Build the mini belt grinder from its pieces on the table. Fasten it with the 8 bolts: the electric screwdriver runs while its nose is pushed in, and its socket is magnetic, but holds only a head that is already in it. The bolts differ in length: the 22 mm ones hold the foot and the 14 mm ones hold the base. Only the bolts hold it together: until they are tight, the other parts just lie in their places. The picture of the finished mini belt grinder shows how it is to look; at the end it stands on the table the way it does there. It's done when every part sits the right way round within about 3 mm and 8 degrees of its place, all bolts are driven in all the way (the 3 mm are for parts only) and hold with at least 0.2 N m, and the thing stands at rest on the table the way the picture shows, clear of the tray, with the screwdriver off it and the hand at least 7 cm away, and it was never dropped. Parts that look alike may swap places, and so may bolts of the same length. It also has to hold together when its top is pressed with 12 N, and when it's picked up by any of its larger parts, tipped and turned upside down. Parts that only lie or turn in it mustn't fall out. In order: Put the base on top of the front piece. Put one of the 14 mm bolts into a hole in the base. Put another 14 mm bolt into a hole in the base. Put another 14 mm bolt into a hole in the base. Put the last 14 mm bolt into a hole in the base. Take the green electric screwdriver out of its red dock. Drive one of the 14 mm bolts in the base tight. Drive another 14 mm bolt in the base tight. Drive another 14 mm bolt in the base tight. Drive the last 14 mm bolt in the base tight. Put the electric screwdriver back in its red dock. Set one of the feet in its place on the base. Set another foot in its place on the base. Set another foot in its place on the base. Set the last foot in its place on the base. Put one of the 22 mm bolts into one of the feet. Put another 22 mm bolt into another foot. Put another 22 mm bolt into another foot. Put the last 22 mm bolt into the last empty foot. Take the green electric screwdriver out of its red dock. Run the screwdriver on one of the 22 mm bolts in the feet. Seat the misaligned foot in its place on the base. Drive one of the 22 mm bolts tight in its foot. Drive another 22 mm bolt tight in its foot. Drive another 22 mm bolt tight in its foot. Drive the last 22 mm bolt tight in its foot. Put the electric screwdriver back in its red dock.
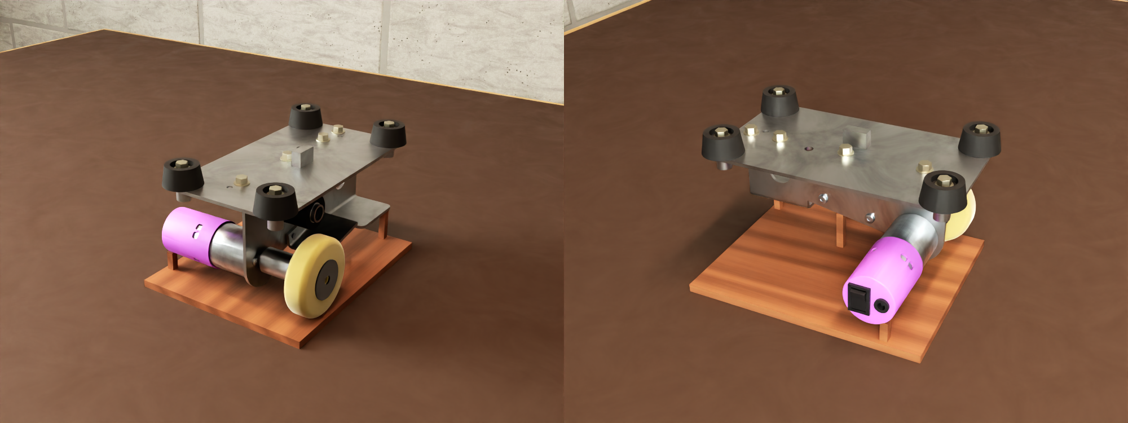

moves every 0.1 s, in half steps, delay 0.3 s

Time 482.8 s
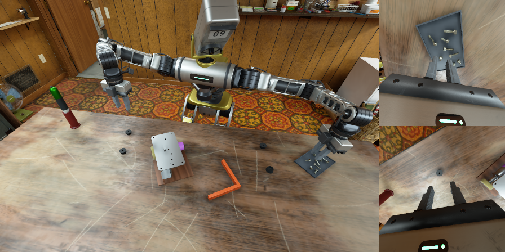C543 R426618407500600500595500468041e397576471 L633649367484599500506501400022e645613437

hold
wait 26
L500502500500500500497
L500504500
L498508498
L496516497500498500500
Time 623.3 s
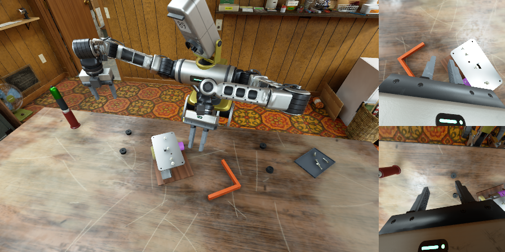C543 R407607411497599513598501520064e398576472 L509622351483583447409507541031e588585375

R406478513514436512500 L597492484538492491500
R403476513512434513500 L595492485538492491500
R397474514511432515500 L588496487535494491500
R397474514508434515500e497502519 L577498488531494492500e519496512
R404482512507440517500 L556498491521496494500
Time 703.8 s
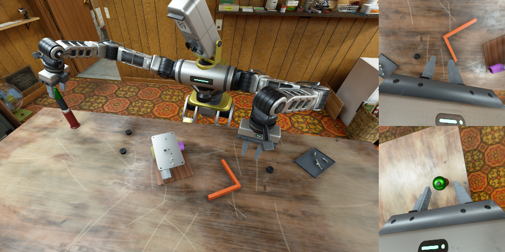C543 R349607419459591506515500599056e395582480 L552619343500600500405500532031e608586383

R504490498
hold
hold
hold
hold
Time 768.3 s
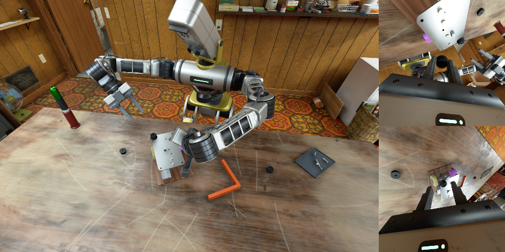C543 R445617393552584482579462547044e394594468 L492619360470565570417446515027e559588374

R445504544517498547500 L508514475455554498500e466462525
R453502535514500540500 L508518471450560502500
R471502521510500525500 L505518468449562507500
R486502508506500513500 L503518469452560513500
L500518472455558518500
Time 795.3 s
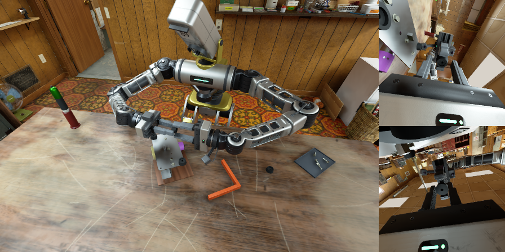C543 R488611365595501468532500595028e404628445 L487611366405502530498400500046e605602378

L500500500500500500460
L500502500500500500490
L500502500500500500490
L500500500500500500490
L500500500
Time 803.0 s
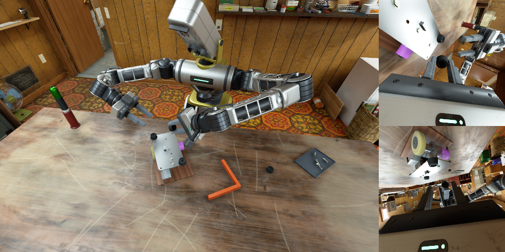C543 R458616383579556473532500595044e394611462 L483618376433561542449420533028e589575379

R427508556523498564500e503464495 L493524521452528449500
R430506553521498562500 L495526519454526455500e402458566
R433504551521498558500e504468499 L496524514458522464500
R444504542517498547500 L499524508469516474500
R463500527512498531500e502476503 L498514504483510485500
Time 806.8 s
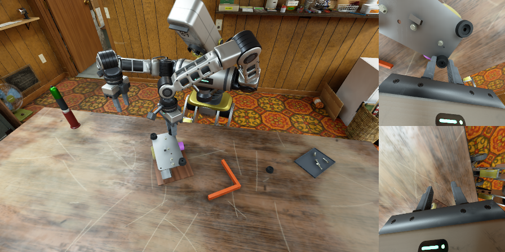C543 R426618407500600500532500595044e394593465 L482634384501600500440501580028e546551400

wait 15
L500502500500500500514
L500502500500500500511
hold
hold
hold
hold
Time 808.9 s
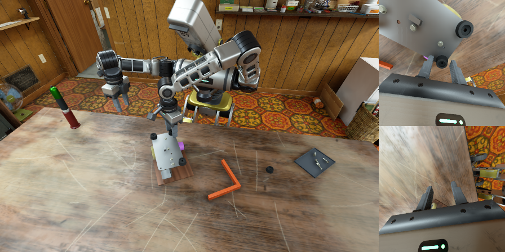C543 R426618407500600500532500595044e394593465 L482634384501600499440501580041e545551400

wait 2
L500498500
L500494500
L501488502
L501478502
L500472500
L499474498
L499484498
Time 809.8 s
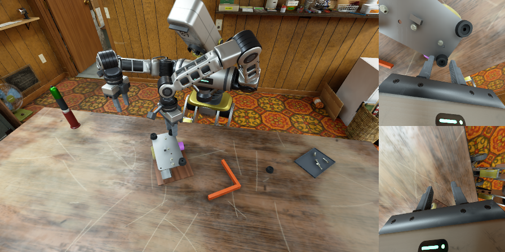C543 R426618407500600500532500595044e394593465 L482633384501600499440501580039e546551401

L500492500
hold
hold
hold
hold
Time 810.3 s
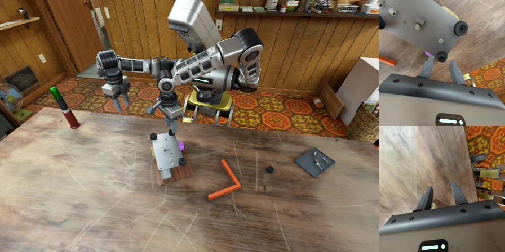C543 R426618407500600500532500595044e394593465 L482628384501600499440501580039e547550402

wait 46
L500498500
L500490500
L499480498
L499470498
L500462500
L500456500
L500460500
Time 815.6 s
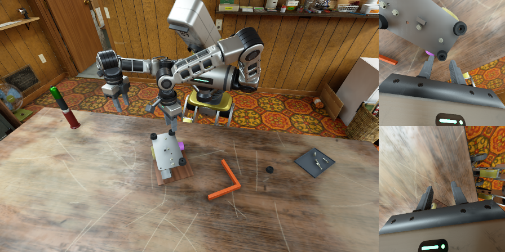C543 R426618407500600500532500595044e394593465 L481625384501600499440501580039e548549402

L500474500
L500486500
hold
L502498499
hold
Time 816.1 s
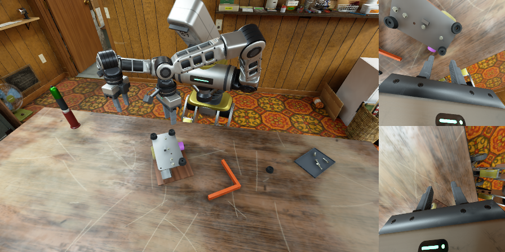C543 R426618407500600500532500595044e394593465 L482616384501600499440501580039e549547403

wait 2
B501500500
B509500500
B522500499
R499502498 L496502498 B531500498
B530500498
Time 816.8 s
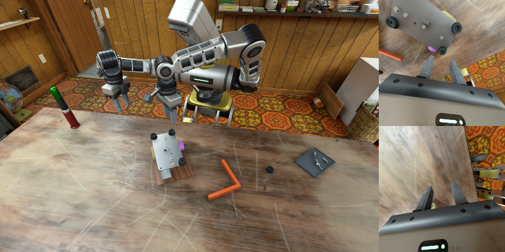C543 R426618407500600500532500595044e394593465 L482615384501600499440501580039e549547403

B517500499
R501498502 L503498500
R501498502 L503498503
hold
hold
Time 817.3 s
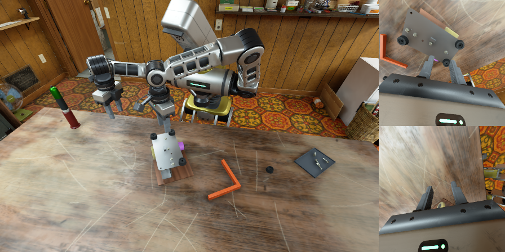C543 R422619395500600500533500595044e390593454 L477616372501600500441501581039e545547392

hold
hold
hold
hold
hold
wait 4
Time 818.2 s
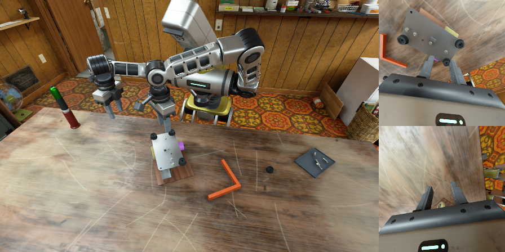C543 R422618396500600500533500595044e390593454 L477615373501600499441501581039e545547392

E508500
E532500
E565500
E598500
E619500
E625500
E613500
E584500
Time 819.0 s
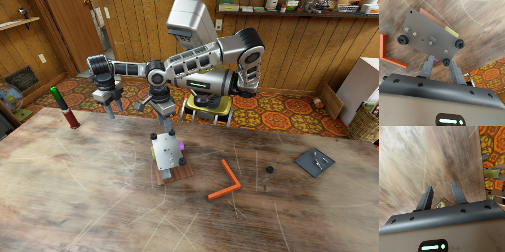C543 R422618396500600500533500595044e390593454 L477615373501600499441501581039e545547392

hold
hold
hold
hold
hold
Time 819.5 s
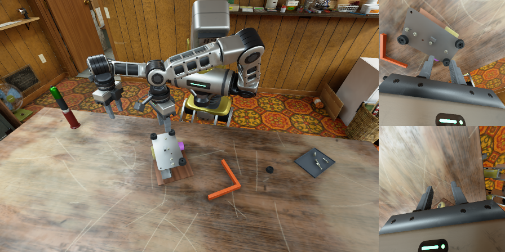C543 R422618396500600500533500595044e390593454 L477615373501600499441501581039e545547392

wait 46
L508500499
L521502496500498500507
L541504492502494498500
L562506488502490496500
L582510485502488496500e570494483
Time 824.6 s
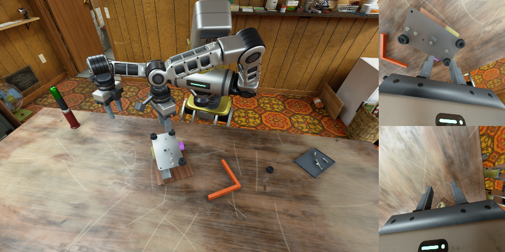C543 R422618396500600500533500595044e390593454 L478615373501600499441501581039e546547392

L598512484504488496500e589504475
L606514485504486496500e600514470
L606514485504486496500e602524471
L604516485505486494500e601532475
L607520481505486494500e601542479
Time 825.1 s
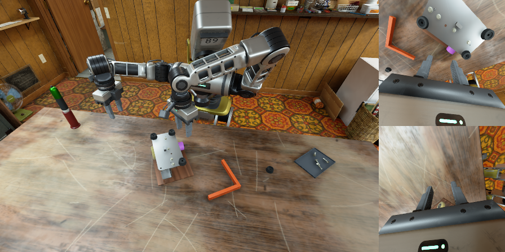C543 R422619396500600500533500595044e390593454 L499618369504600502433501574046e561546388

L605522479505486494500e600552483
L603520479504486496500
L603522481504486496500e593556498
L606522485505486494500
L604526485505484494500e587570511
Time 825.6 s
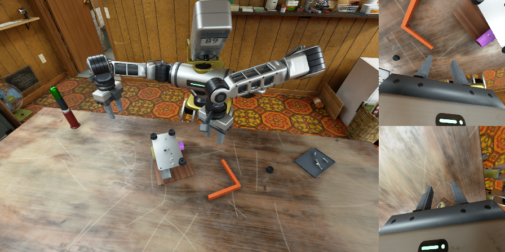C543 R422619396500600500533500595044e390593454 L527623364506600507424500565046e589556382

L600526484504486496500
L600530483506486497500
L602532483504486496500
L598538482504486496500
L594542484504486496500e549568529
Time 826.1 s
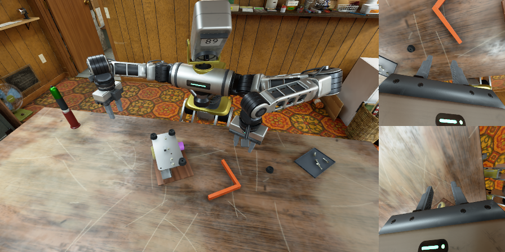C543 R422619396500600500533500595044e390593454 L555630360507599512416500554046e613573385

L582546487504488496500
L568546489504490496500
L547538493502492496500
L527528495
L512518497500498498500e504516502
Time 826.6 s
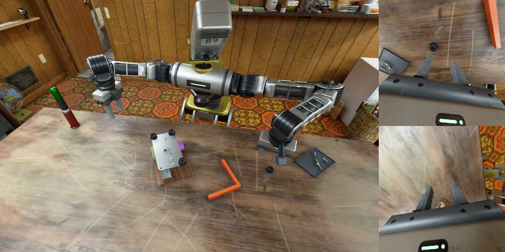C543 R422618396500600500533500595044e390593454 L579641356507598518410499543046e628590393

hold
hold
hold
hold
hold
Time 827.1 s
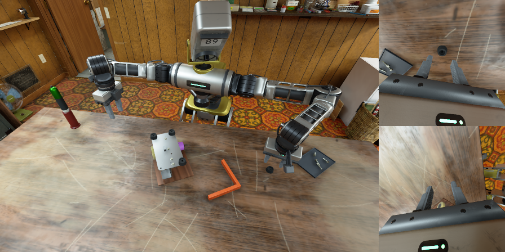C543 R422618396500600500533500595044e390593454 L584646355508598519408500540046e631596396

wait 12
L500502500
L500510500
L500522498
L502534496
L500538496
L500536498
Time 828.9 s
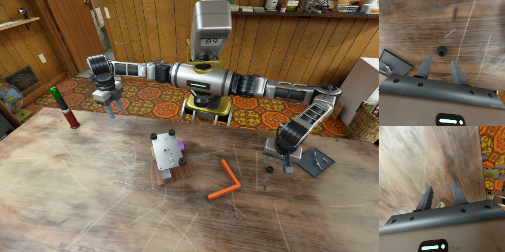C543 R422618396500600500533500595044e390593454 L584647355508598519408500540046e631596396

L500530498
L500520500
L500512502
hold
hold
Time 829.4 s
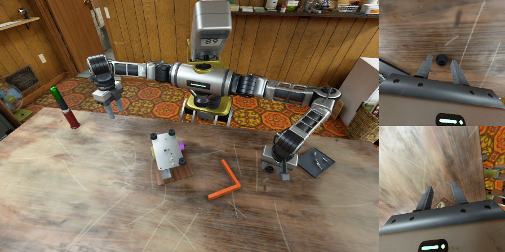C543 R422618396500600500533500595044e390593454 L584657355509598519408500540046e631597395

L500500500500500502460
L500500500500500502460
L500500498500500500469
hold
L500500500
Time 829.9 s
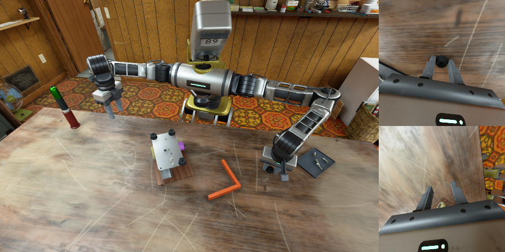C543 R422618396500600500533500595044e390593454 L584658355508598519408499540027e631598395

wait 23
L500496500
L500492500
L496484498
L493478493500496500500
L480468482500488500500
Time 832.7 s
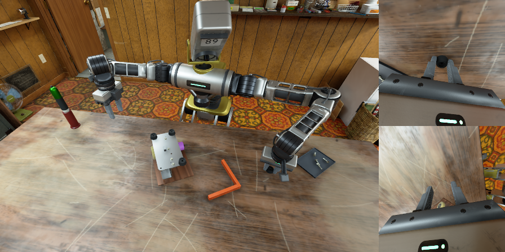C543 R422618396500600500533500595044e390593454 L584657355508598519408500540027e631598395

L463460470500478500500
L440456459500470500500
L422456456500464500500
L412460456500460500500
L408466460500460500500
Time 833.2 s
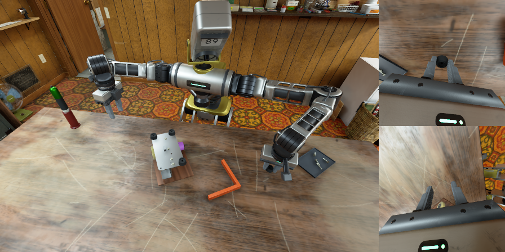C543 R422618396500600500533500595044e390593454 L580650351506598520405500532027e628593391

L403470468500460500500
L398472471498458502500
L398474473498458502500
L398476475500458502500
L399478481500458500500
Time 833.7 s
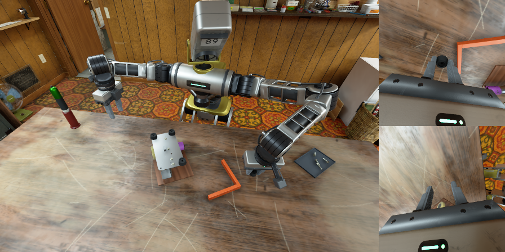C543 R422618396500600500533500595044e390593454 L557640340500598521400501497027e610583377

L401478487500460500500
L396480491500460502500
L392482491498458502500
L394484495498460500500
L396484499500460500500
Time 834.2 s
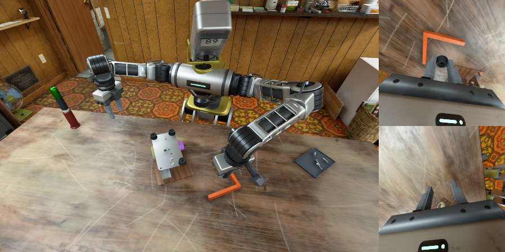C543 R422618396500600500533500595044e390593454 L532634335493598519407501462027e591577369

L393486501500458500500
L391486506500458502500
L394490517500460502500
L401494524500462500500
L423498524498468500500e440486514
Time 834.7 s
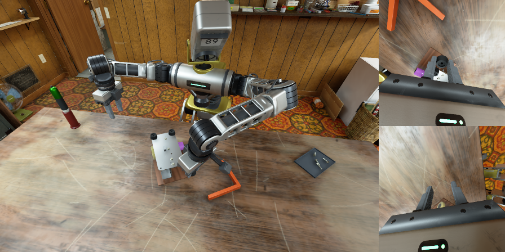C543 R422618396500600500533500595044e390593454 L501629333486598514431500428027e568574366

L446502520498476502500
L470504513500486502500
L485508508500492500500
hold
L500500500500500500500
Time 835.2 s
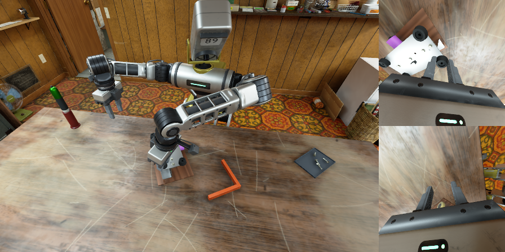C543 R422618396500600500533500595044e390593454 L477628339482598508457499410027e551572369

hold
hold
hold
hold
hold
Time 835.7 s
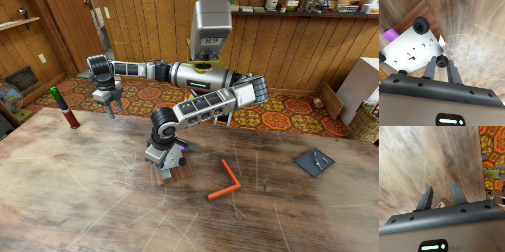C543 R422618396500600500533500595044e390593454 L476629340481598508460500408027e550572369

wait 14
L500506500
L500510500
L502518500
L502520500
L500518500
L500512500
hold
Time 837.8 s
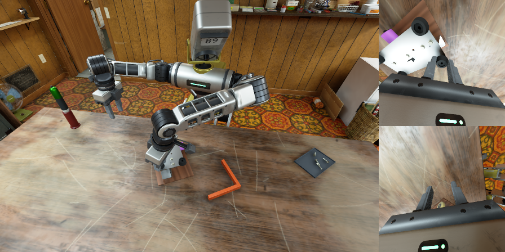C543 R422618396500600500533500595044e390593454 L476631340481598508460500408027e550572369

L500502500
hold
hold
hold
hold
hold
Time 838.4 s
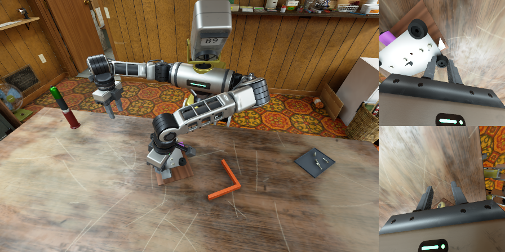C543 R422618396500600500533500595044e390593454 L476634340481598508460500408027e550574368

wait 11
L500500500500500500514
L500500500500500500512
hold
hold
hold
hold
hold
hold
L500498500
L500494500
L500486500
L500476500
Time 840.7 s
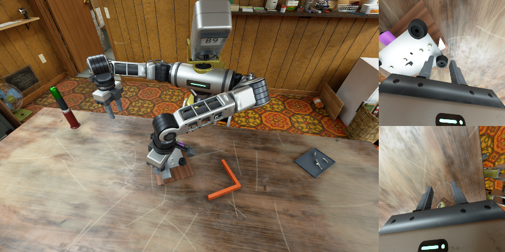C543 R422618396500600500533500595044e390593454 L476634340481598508460500408039e550574368

L500472500
L500478500
L500486500
hold
hold
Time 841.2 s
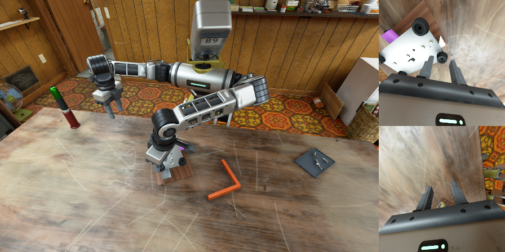C543 R422618396500600500533500595044e390593454 L476629340481598508460500408039e550572369

hold
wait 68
L503500506500502500500
L510500517500506500500
L520500534500512500479
L535500552502520500500
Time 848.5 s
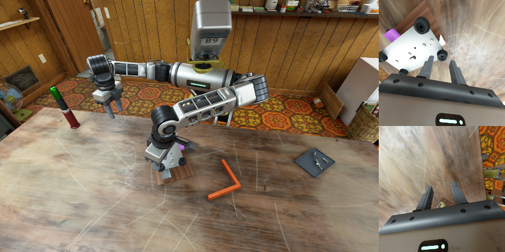C543 R422618396500600500533500595044e390593454 L476627340481598508460500408039e550571369

L550502564502526500500
L559504571502528500500
L569504572500530500500
L579502569500532500500
L588502564502534500500
